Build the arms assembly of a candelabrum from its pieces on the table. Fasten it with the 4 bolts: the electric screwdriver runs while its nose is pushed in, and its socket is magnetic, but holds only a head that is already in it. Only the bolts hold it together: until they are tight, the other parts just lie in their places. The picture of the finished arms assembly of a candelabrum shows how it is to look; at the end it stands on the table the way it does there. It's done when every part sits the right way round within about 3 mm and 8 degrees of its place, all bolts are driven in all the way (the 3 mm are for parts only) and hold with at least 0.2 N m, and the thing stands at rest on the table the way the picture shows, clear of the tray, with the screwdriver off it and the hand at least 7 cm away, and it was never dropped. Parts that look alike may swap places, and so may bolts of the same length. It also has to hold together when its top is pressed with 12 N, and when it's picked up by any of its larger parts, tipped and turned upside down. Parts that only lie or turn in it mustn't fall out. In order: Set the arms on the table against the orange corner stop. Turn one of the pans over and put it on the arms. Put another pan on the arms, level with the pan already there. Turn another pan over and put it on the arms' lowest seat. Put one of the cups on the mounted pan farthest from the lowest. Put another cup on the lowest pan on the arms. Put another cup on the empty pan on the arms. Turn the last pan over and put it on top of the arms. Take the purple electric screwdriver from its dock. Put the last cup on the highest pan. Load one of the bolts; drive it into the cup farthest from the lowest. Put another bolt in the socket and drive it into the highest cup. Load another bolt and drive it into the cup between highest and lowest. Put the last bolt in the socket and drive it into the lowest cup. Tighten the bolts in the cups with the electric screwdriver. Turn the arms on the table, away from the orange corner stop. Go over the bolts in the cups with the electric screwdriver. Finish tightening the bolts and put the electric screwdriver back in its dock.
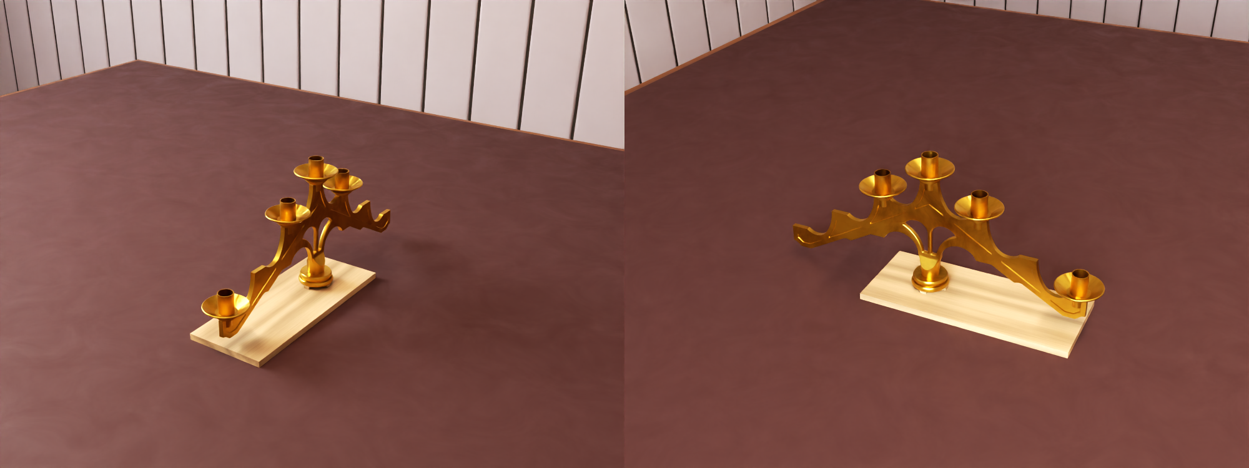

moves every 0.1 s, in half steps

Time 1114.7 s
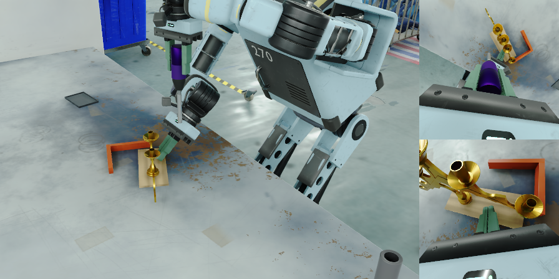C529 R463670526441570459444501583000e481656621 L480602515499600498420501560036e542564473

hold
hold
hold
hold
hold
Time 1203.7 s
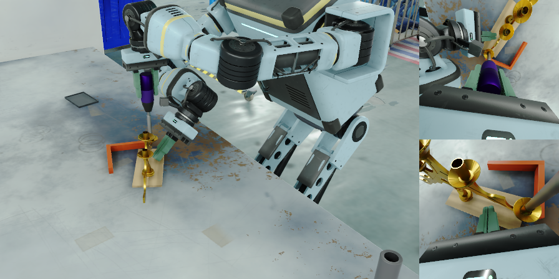C529 R462670526441570459444501583000e460639618 L457630542502600499408501461036e516590498

hold
hold
hold
hold
hold
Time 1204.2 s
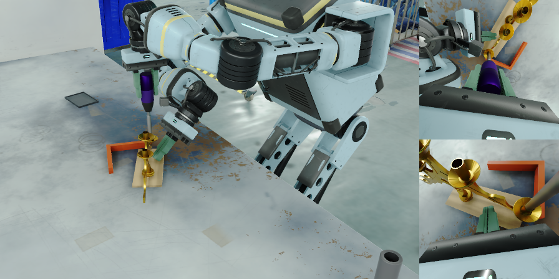C529 R462670526441570459444501583000e460639618 L457630542502600499408501461036e516590498

hold
hold
hold
hold
R499512503
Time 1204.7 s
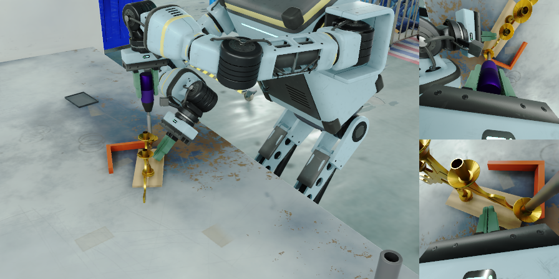C529 R462670526441570459444501583000e460639618 L457630542502600499408501461036e516590498

hold
hold
hold
L497502499
L497506499
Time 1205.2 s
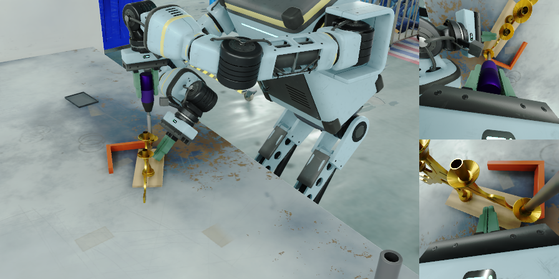C529 R462670526441570459444501583000e460639618 L457629542502600499408501461036e516590499

L498510501
L498510501
hold
L497504499
hold
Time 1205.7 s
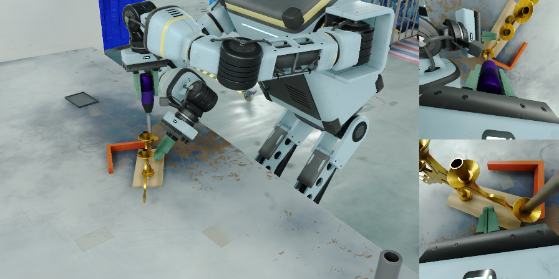C529 R462670526441570459444501583000e460639618 L457630542502600499408501460036e516590499

L498506501
L498508501
L498506501
hold
L497508499
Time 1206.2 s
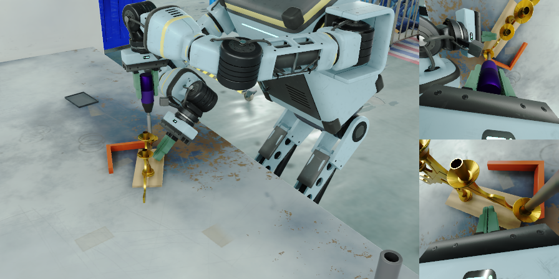C529 R462670526441570459444501583000e460639618 L457630542502600499409501459036e516590499

hold
L498502501
hold
L498506501
L497508499
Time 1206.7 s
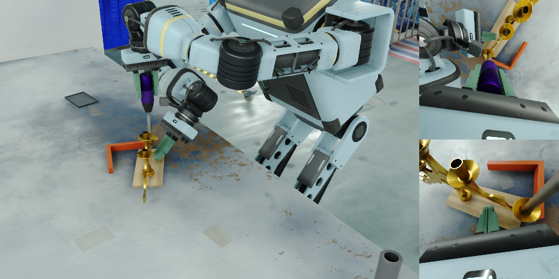C529 R462670526441570459444501583000e460639618 L457630542502600498408501461036e516590499

hold
hold
L498508501
L498506501
L498500501
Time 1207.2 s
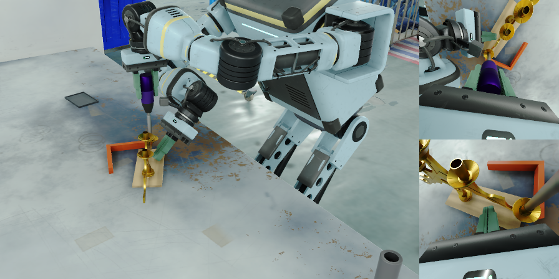C529 R462670526441570459444501583000e460639618 L457630542502600499408501460036e516591499

L498496501
hold
L497500499
hold
hold
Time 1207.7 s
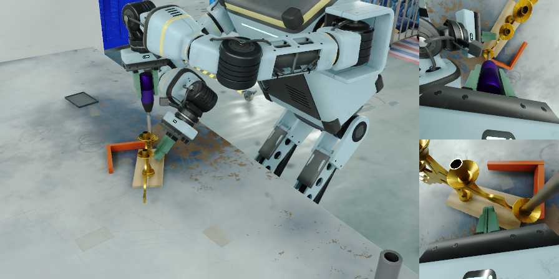C529 R462670526441570459444501583000e460639618 L457630542502600499408502461036e516590499

Le494584525
hold
hold
hold
hold
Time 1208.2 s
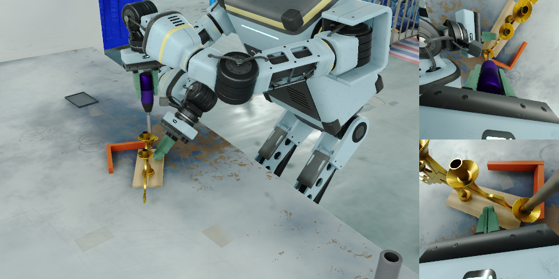C529 R462670526441570459444501583000e459639618 L456630542502600499408502461036e515601502

hold
hold
hold
hold
hold
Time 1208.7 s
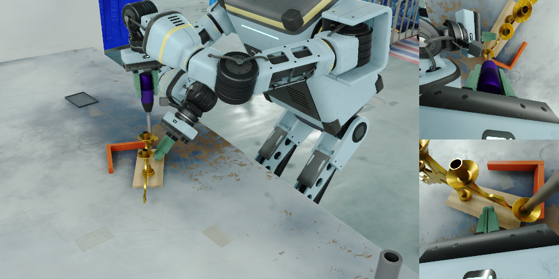C529 R462670526441570459444501583000e459639618 L456630542502600499408501461036e515601502

hold
hold
hold
hold
hold
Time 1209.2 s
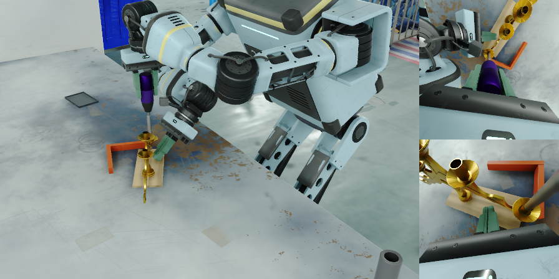C529 R462670526441570459444501583000e459639618 L456630542502600499408501461036e515601502

hold
hold
hold
hold
hold
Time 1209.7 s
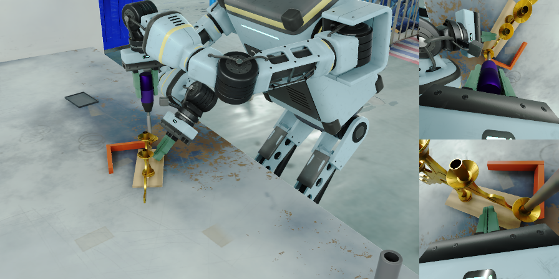C529 R462670526441570459444501583000e459639618 L456630542502600499408501461036e515601502

hold
hold
hold
hold
hold
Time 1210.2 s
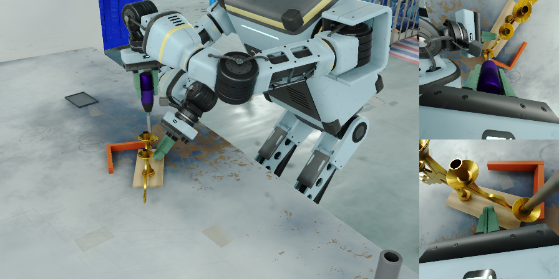C529 R462670526441570459444501583000e459639618 L456630542502600499408501461036e515601502

hold
hold
hold
hold
hold
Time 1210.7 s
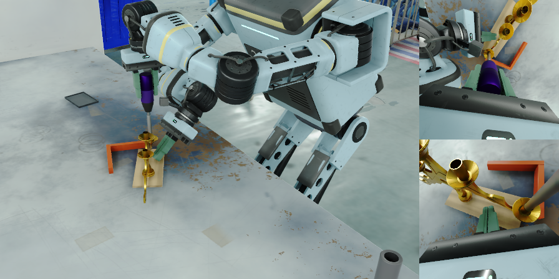C529 R462670526441570459444501583000e459639618 L456630542502600499408501461036e515601502

hold
hold
hold
hold
hold
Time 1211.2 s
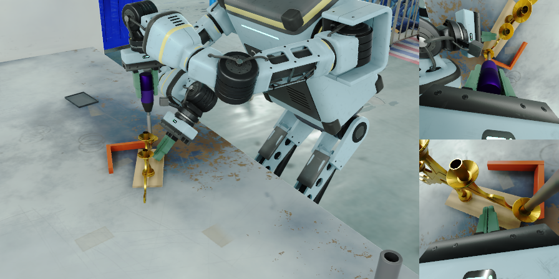C529 R462670526441570459444501583000e459639618 L456630542502600499408501461036e515601502

hold
hold
hold
hold
hold
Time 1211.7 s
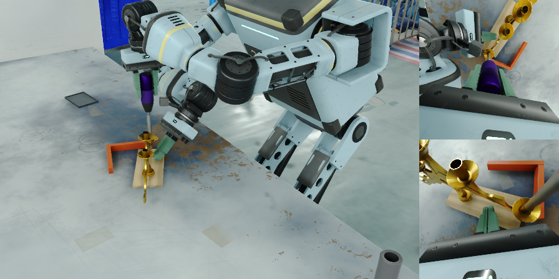C529 R462670526441570459444501583000e459639618 L456630542502600499408502461036e515601502

hold
hold
hold
hold
hold
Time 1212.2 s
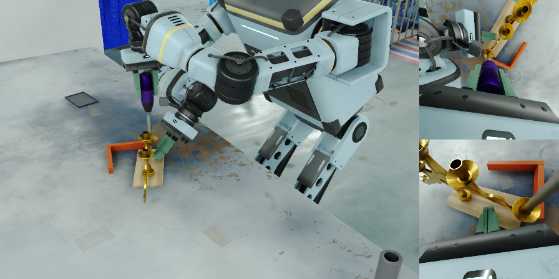C529 R462670526441570459444501583000e459639618 L456630542502600499408501461036e515601502

hold
hold
hold
hold
hold
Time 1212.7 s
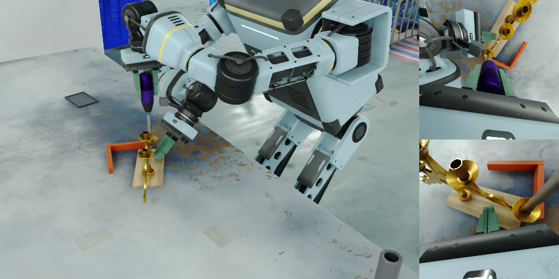C529 R462670526441570459444501583000e459639618 L456630542502600499408502461036e515601502

hold
hold
hold
hold
hold
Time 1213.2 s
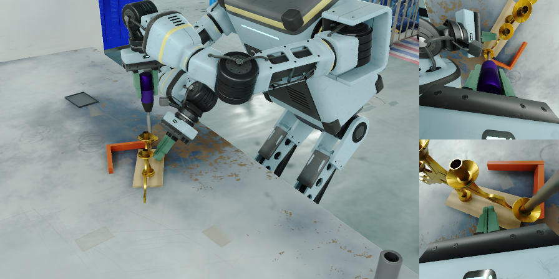C529 R462670526441570459444501583000e459639618 L456630542502600499408502461036e515601502

hold
hold
hold
hold
hold
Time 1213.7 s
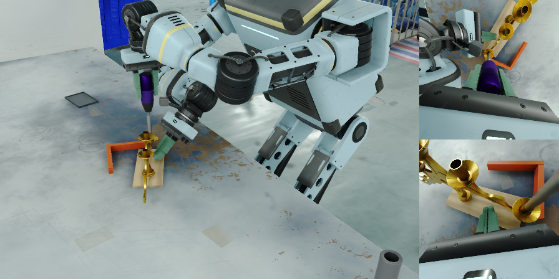C529 R462670526441570459444501583000e459639618 L457630542502600499408502461036e515601502

hold
hold
hold
hold
hold
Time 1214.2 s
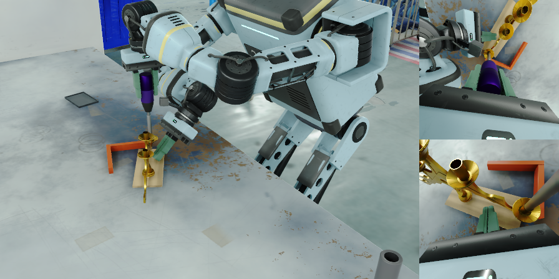C529 R462670526441570459444501583000e459639618 L456630542502600499408502461036e515601502

hold
hold
hold
hold
hold
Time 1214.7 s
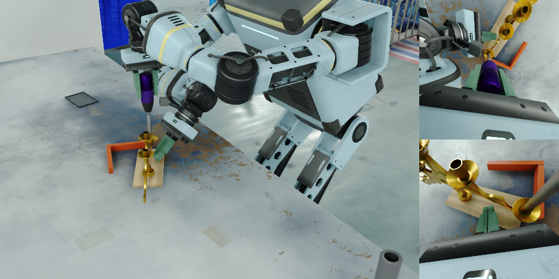C529 R462670526441570459444501583000e459639618 L457630542502600499408502461036e515601502

hold
hold
hold
hold
hold
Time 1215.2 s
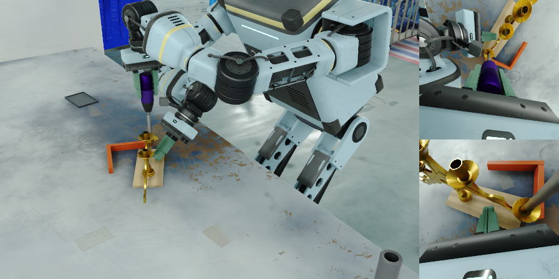C529 R462670526441570459444501583000e459639618 L456630542502600499408502461036e515601502

hold
hold
hold
hold
hold
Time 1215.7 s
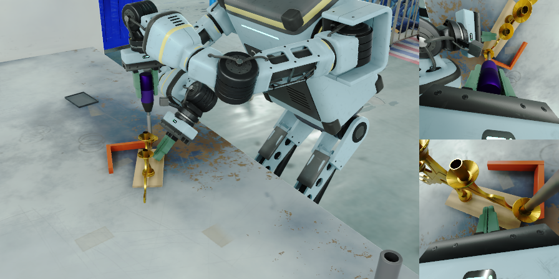C529 R462670526441570459444501583000e459639618 L457630542502600499408502461036e515601502

hold
hold
hold
hold
hold
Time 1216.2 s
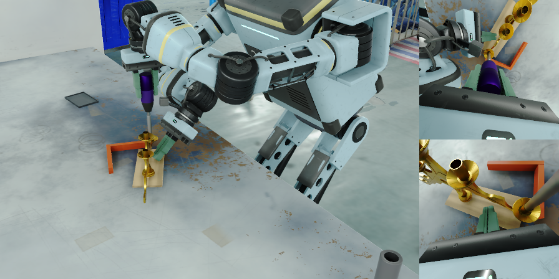C529 R462670526441570459444501583000e459639618 L456630542502600499408502461036e515601502

hold
hold
hold
hold
hold
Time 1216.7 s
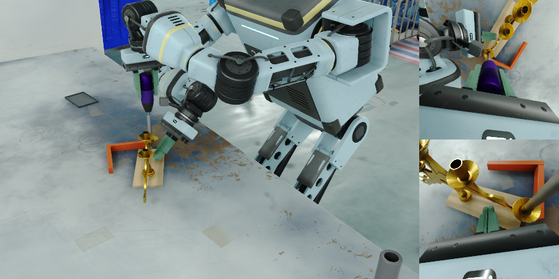C529 R462670526441570459444501583000e459639618 L456630542502600499408502461036e515601502

hold
hold
hold
hold
hold
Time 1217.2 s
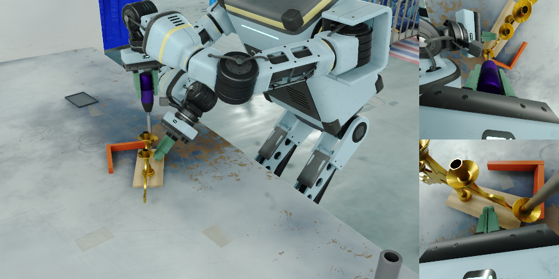C529 R462670526441570459444501583000e459639618 L456630542502600499408502461036e515601502

hold
hold
hold
hold
hold
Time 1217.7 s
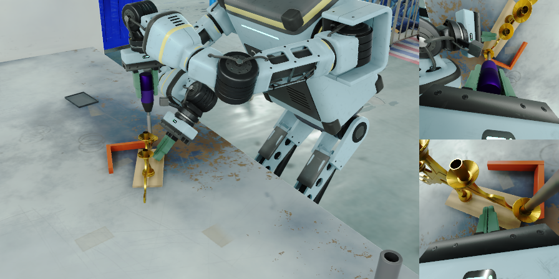C529 R462670526441570459444501583000e459639618 L457630542502600499408502461036e515601502

hold
hold
hold
hold
hold
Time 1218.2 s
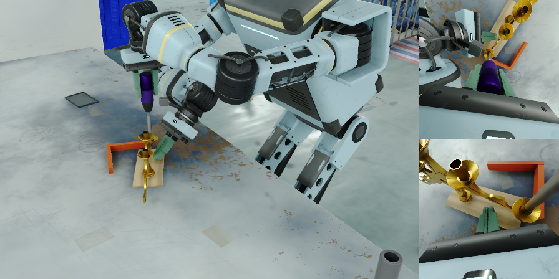C529 R462670526441570459444501583000e459639618 L457630542502600499408502461036e515601502

hold
hold
hold
hold
hold
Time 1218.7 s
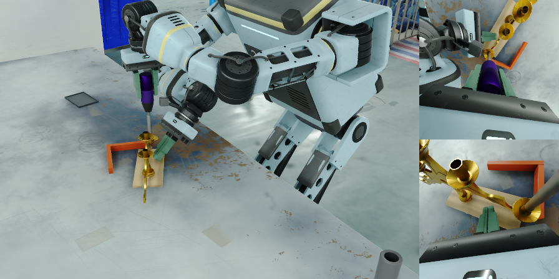C529 R462670526441570459444501583000e459639618 L457630542502600499408502461036e515601502

hold
hold
hold
hold
hold
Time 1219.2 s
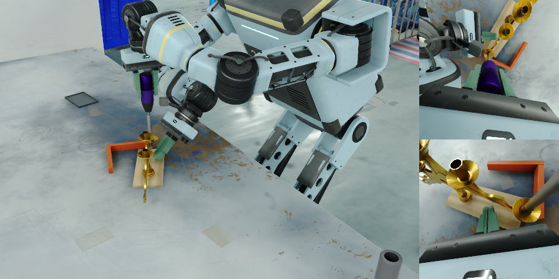C529 R462670526441570459444501583000e459639618 L456630542502600499408502461036e515601502

hold
hold
hold
hold
hold
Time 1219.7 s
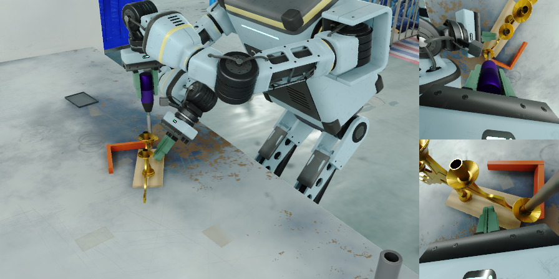C529 R462670526441570459444501583000e459639618 L457630542502600499408502461036e515601502

hold
hold
hold
hold
hold
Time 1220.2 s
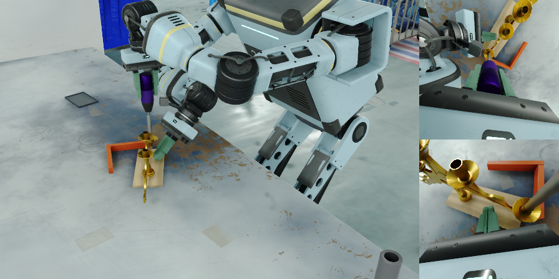C529 R462670526441570459444501583000e459639618 L457630542502600499408502461036e515601502

hold
hold
hold
hold
hold
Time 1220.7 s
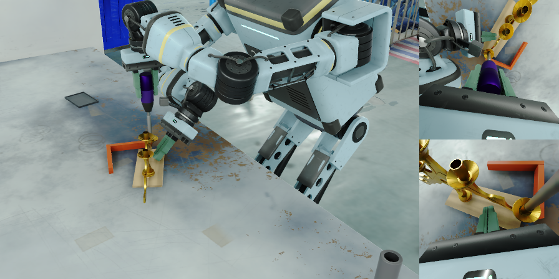C529 R462670526441570459444501583000e459639618 L456630542502600499408502461036e515601502

hold
hold
hold
hold
hold
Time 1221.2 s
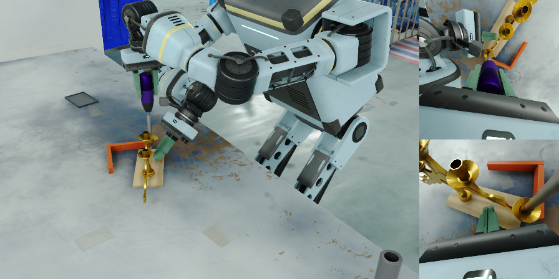C529 R462670526441570459444501583000e459639618 L457630542502600499408502461036e515601502

hold
hold
hold
hold
hold
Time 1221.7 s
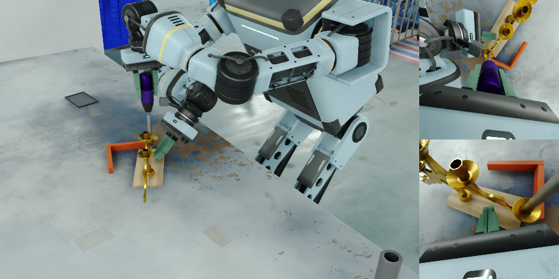C529 R462670526441570459444501583000e459639618 L456630542502600499408502461036e515601502

hold
hold
hold
hold
hold
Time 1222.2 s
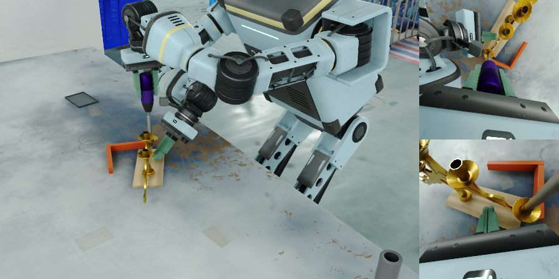C529 R462670526441570459444501583000e459639618 L456630542502600499408502461036e515601502

hold
hold
hold
hold
hold
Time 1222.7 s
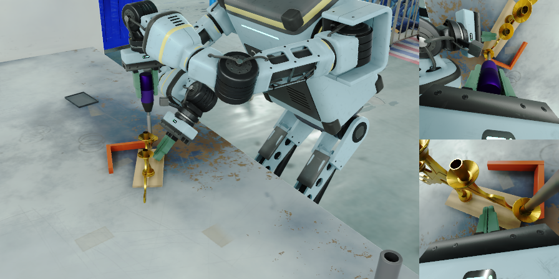C529 R462670526441570459444501583000e459639618 L456630542502600499408502461036e515601502

hold
hold
hold
hold
hold
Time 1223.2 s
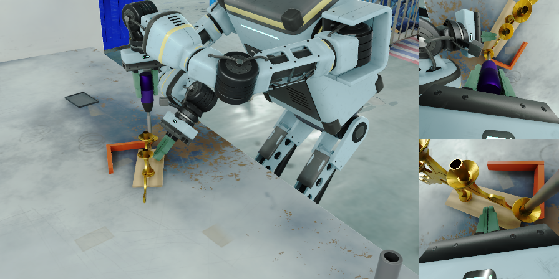C529 R462670526441570459444501583000e459639618 L456630542502600499408502461036e515601502

hold
hold
hold
hold
hold
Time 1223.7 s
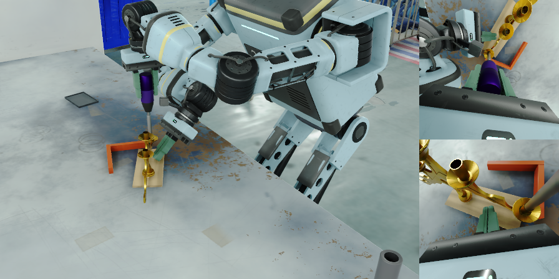C529 R462670526441570459444501583000e459639618 L456630542502600499408502461036e515601502

hold
hold
hold
hold
hold
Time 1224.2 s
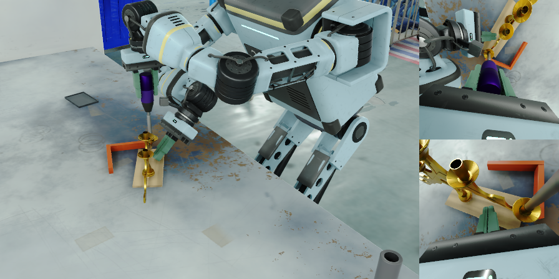C529 R462670526441570459444501583000e459639618 L456630542502600499408501461036e515601502

hold
hold
hold
hold
hold
